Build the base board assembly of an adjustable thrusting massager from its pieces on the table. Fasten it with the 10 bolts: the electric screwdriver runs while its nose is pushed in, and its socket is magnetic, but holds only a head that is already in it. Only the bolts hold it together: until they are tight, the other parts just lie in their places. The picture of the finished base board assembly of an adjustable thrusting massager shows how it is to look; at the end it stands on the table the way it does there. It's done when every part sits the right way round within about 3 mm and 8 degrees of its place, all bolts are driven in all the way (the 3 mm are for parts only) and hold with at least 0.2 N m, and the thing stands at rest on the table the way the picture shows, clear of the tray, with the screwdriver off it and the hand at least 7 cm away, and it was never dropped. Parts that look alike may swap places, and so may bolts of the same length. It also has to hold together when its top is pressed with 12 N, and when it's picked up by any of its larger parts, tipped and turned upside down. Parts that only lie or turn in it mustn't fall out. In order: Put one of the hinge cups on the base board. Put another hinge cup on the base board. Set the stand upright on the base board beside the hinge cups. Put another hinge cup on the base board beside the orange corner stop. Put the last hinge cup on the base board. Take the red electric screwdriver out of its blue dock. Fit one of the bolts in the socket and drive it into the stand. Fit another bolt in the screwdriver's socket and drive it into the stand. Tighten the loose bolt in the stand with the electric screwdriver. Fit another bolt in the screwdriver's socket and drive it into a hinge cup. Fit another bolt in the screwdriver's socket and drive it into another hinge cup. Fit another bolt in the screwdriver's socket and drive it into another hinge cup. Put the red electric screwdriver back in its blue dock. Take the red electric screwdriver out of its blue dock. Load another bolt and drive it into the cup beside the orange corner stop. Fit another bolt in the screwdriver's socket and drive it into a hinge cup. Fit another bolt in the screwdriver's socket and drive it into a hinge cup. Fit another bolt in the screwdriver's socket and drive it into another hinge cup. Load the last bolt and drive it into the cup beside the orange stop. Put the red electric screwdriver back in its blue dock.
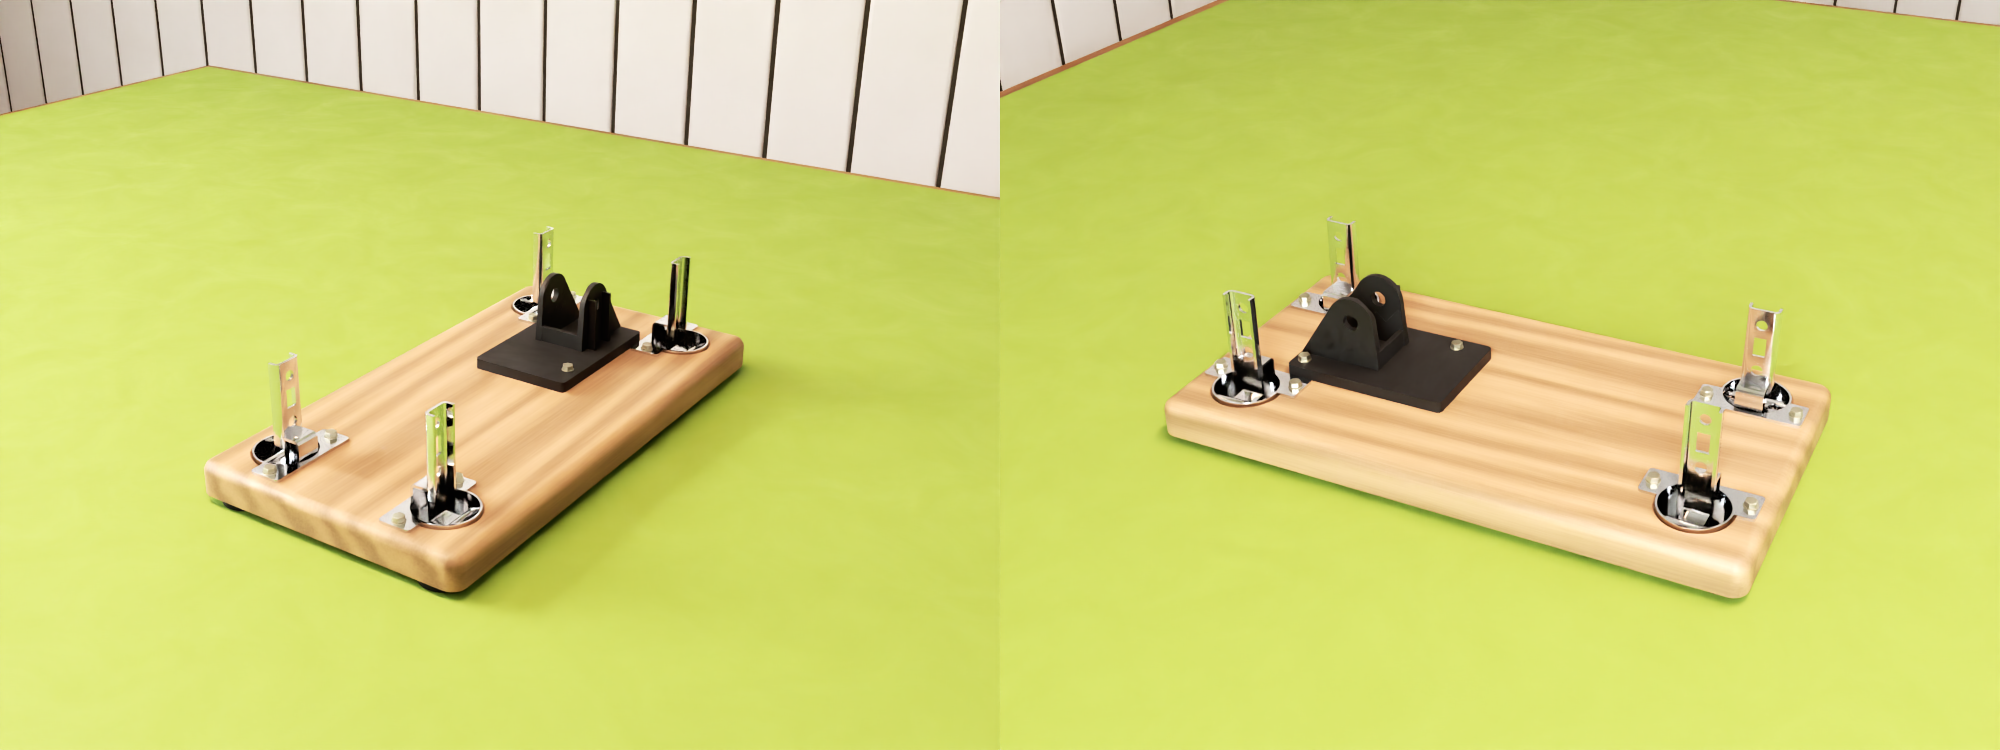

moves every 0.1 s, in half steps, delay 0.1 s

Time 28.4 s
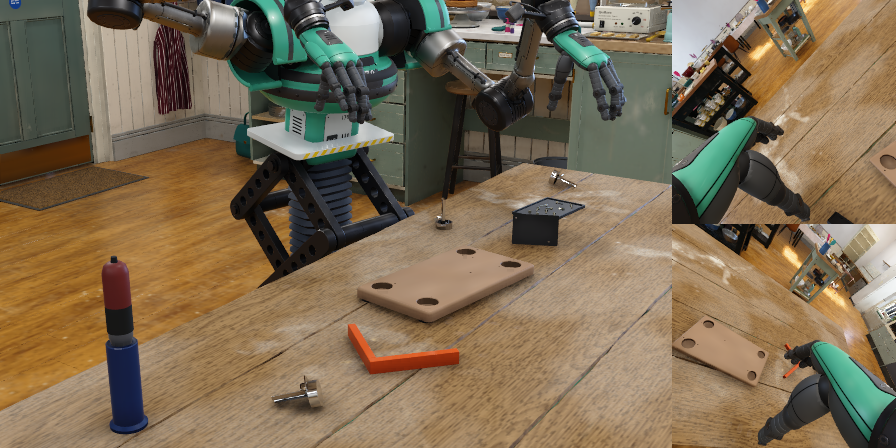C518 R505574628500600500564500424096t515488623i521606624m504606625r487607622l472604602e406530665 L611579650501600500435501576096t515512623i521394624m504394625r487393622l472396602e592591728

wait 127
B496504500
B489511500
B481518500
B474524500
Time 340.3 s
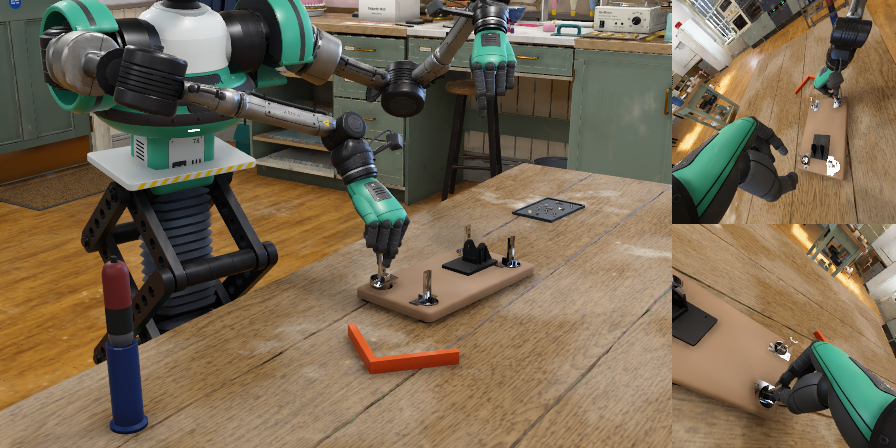C518 R523633604494600506563509423000t515540624i517549625m507545565r490542558l479541553e434556589 L568579655500600500510500600015t515474624i515431625m507457574r490459566l478461559e539584733

R500498500i500497499
R499498498
hold
hold
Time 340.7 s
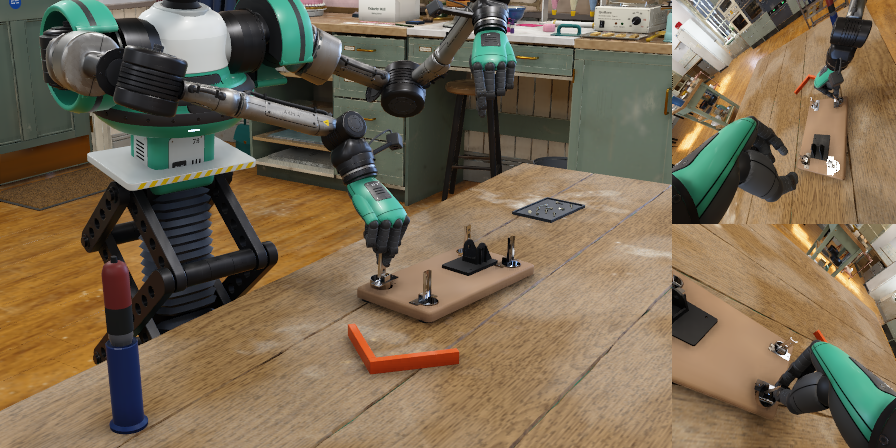C518 R522633604494600506563509423000t515539624i517549625m507545565r490542558l479541553e434556589 L568579655500600499510500600015t515474624i515431625m507457574r490459566l478461559e539584733

hold
hold
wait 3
R502500496
R503502494
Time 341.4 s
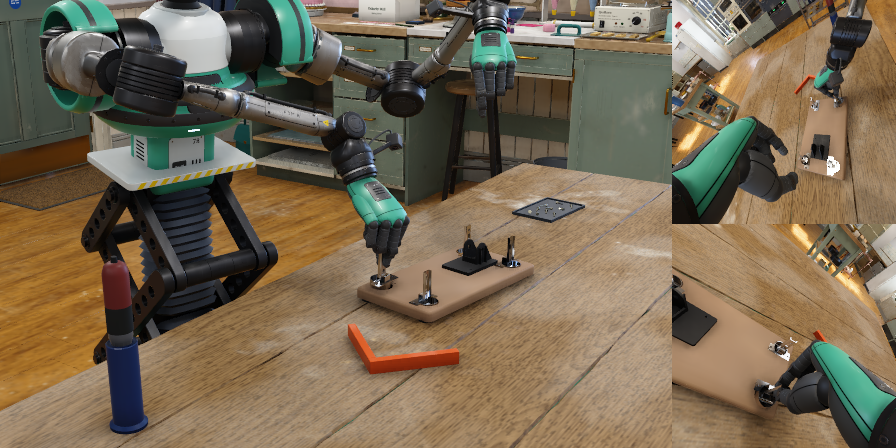C518 R522633604494600506563508423000t515539624i517549625m507545565r490542558l479541553e434556589 L568579655500600500510500600015t515474624i515431625m507457574r490459566l478461559e539584733

R505502493
R504502495
R503502498499500498500t502508498
R500502500498500497500
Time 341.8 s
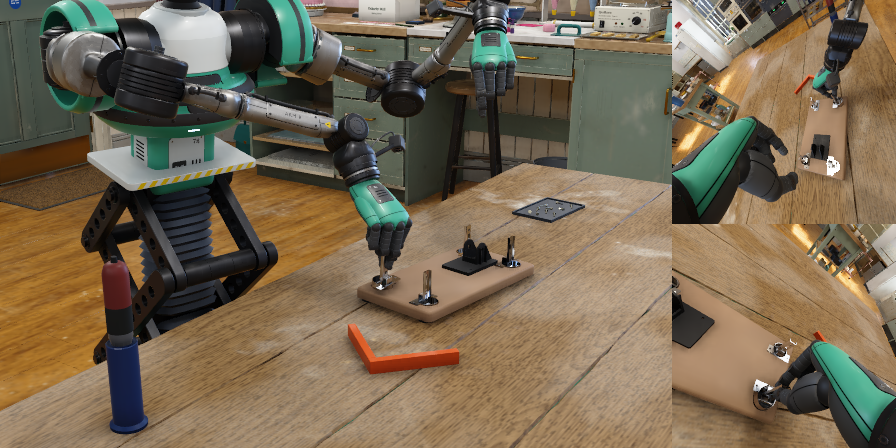C518 R523633602494600507563509423000t515539624i517549625m507545565r490542558l479541553e434556589 L568579655500600500510500600015t515474624i515431625m507457574r490459566l478461559e539584733

R496502505495500496500t502508497
R494502506493500495500
R495504507493500495500
R495504507494500494500
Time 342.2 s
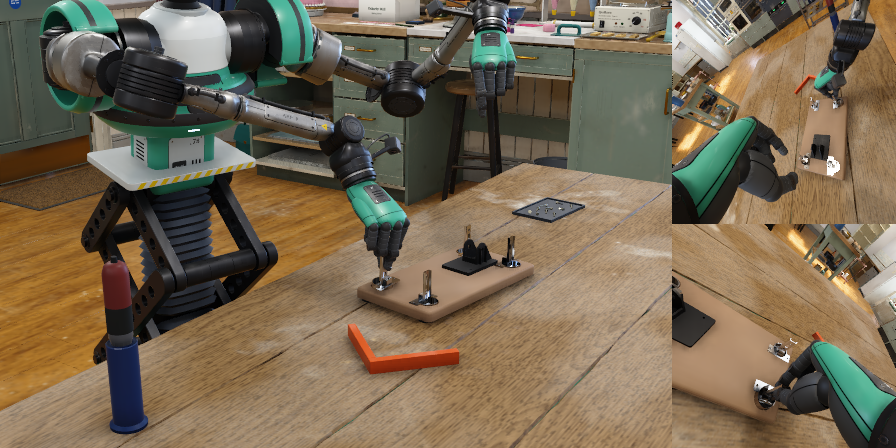C518 R523634603498600503563504423000t515539624i517549625m507545565r490542558l479541553e434556589 L568579655500600500510500600015t515474624i515431625m507457574r490459566l478461559e539584733

R497506506
R498506501497500499500
R498508501
R498508501
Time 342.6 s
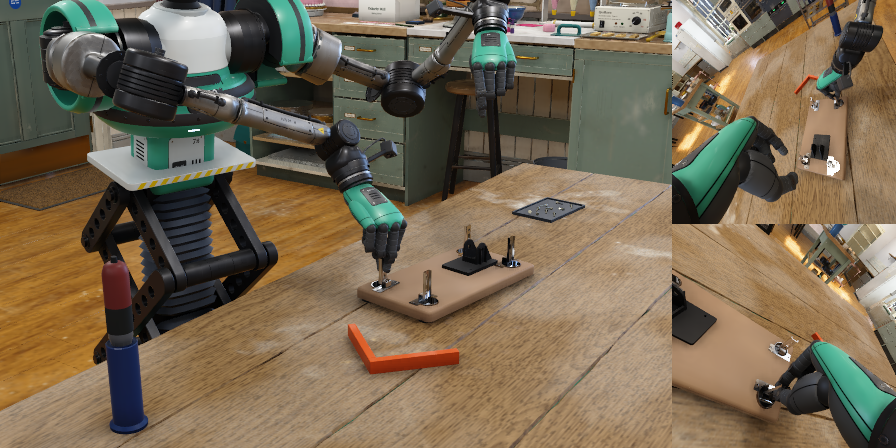C518 R523635604500600500563500423000t516539624i517549625m507545565r490542558l479541553e434557589 L568579655500600500510500600015t515474624i515431625m507457574r490459566l478461559e539584733

Rt501508498
hold
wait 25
Rt500504499i500498500
Rt500501500i500499500
